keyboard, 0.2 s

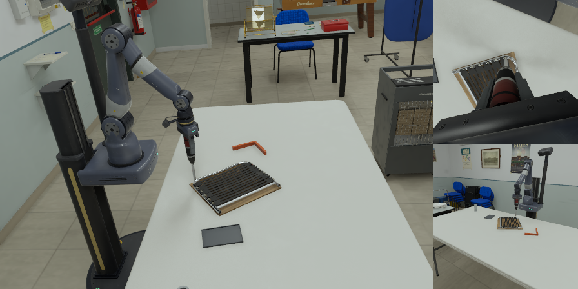R -191 785 1418, 0 100 0, -50 0 87, 37. Base. Camera 986, -5 48 88, 100 10 0

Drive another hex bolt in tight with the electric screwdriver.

> d5 r1 w2 x37
